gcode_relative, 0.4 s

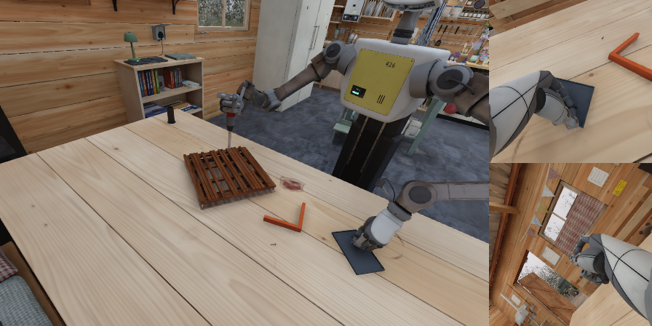R 693 -103 350, 0 97 23, 97 -5 22, 0, tips 25 84 119, 26 83 97, 6 36 63, -12 33 60. L 489 326 10, -9 -36 -93, -92 -32 22, 0, tips 18 -41 122, 19 -61 124, 7 -47 80, -11 -43 71. Base. Camera 1104 475 605, -50 -65 -57, -83 55 9

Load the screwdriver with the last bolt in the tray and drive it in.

T1 G91 G1 X0.0 Y0.0 Z0.0 A0.0 B0.0 C0.0 S0.5
T2 G91 G1 X0.2 Y-0.3 Z-6.7 A0.0 B0.0 C0.0 S0.3
